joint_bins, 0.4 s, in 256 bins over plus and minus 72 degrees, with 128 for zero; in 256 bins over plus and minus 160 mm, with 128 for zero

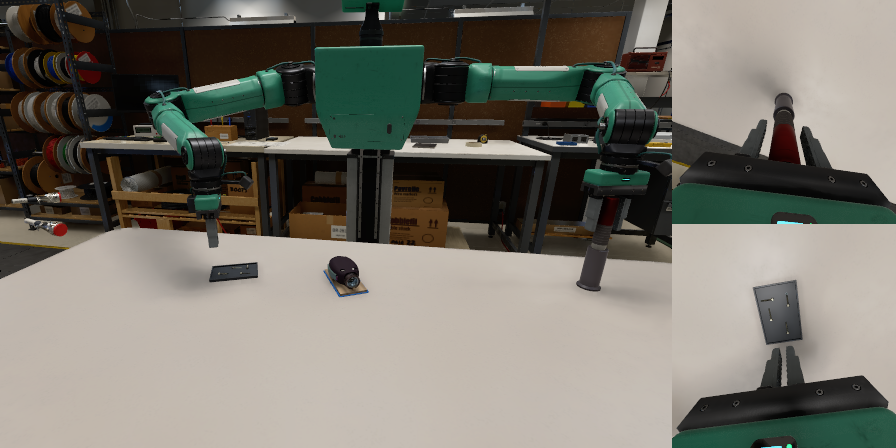R joints 70 57 -87 103 -104 78 -66, 555 -323 851, 1 0 -100, 92 40 1, 8. L joints 87 87 -101 104 -94 75 -147, 459 560 912, 0 0 -100, 27 -96 0, 50. Torso joints 662. Base. Camera 1291 103 1170, -93 -16 -33, -17 99 0

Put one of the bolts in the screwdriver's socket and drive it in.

128 128 128 128 128 128 128 21 127 127 128 128 127 127 128 115 128 128 128 128
